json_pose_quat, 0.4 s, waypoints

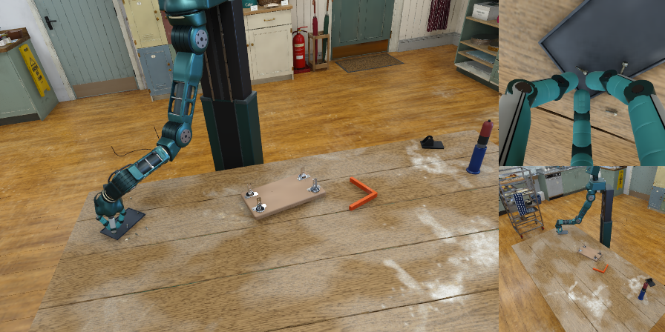R 537 -180 36, 6 -20 -98, -30 93 -21, 11, tips 0 -14 152, 12 7 153, -12 7 153. Base. Camera 1107 736 870, -72 -40 -56, -41 90 -11
{"arm": {"position": [0.537, -0.180, 0.036], "rotation": [0.016, -0.154, 0.983, -0.104], "gripper": 0.011, "thumb": [0.000, -0.014, 0.152], "index": [0.012, 0.007, 0.153], "middle": [-0.012, 0.007, 0.153]}, "base": [0.000, 0.000, 0.000]}

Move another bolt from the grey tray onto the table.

{"arm": {"position": [0.536, -0.194, 0.023], "rotation": [0.025, -0.212, 0.972, -0.103], "thumb": [0.000, -0.013, 0.152]}}
